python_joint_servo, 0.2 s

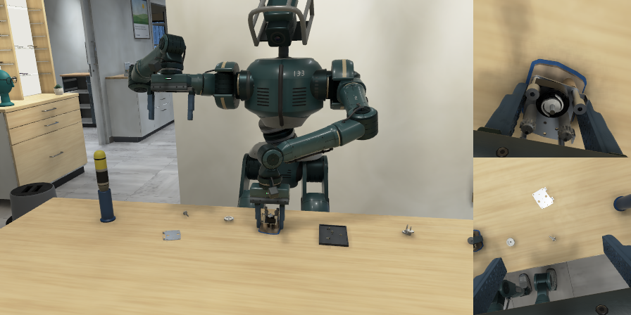R joints 105 64 -78 110 -86 101 46, 445 -300 328, 26 0 -96, 0 -100 0, 110. L joints 75 9 -97 74 -101 77 67, 481 -1 14, 0 0 -100, 0 -100 0, 56. Torso joints 359. Base. Camera 1529 118 530, -94 -19 -28, -19 98 -3
right.servo_j([1.825, 1.124, -1.362, 1.928, -1.501, 1.759, 0.809])
right.gripper.move(0.110)
left.servo_j([1.315, 0.159, -1.698, 1.284, -1.771, 1.348, 1.163])
left.gripper.move(0.056)
torso.move(0.359)
base.move(0.000, 0.000, 0.000)

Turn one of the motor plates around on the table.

right.servo_j([1.825, 1.122, -1.362, 1.925, -1.501, 1.760, 0.808])
left.servo_j([1.310, 0.160, -1.699, 1.281, -1.773, 1.341, 1.161])
left.gripper.move(0.046)
